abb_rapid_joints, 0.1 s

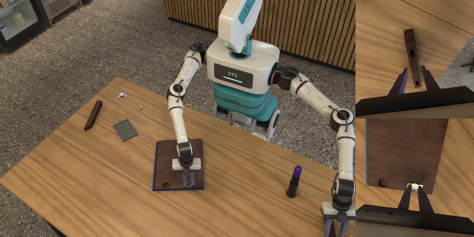R joints 89 -5 -111 38 -74 77 -169, 592 -19 44, 0 0 -100, -50 87 0, 22. L joints 79 67 -91 53 -90 60 10, 539 649 50, 29 13 -95, -41 91 0, 46. Torso joints 314. Base. Camera 1304 521 1479, -54 -41 -74, -52 85 -10
T_ROB_R: MoveAbsJ [89.2,-4.8,-110.9,38.0,-74.0,76.7,-168.7], vmax, fine, tool0;
T_ROB_R: g_MoveTo 21.9;
T_ROB_L: MoveAbsJ [79.4,67.5,-91.3,52.7,-89.6,60.4,10.3], vmax, fine, tool0;
T_ROB_L: g_MoveTo 45.8;
Set_torso [313.9];
Set_base [0.0,0.0,0.0];

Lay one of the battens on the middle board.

T_ROB_R: MoveAbsJ [92.5,-4.1,-109.6,39.3,-73.1,79.7,-168.3], vmax, fine, tool0;
T_ROB_L: MoveAbsJ [77.3,66.6,-91.3,51.3,-88.7,58.4,9.7], vmax, fine, tool0;
Set_base [-0.2,0.0,0.0];
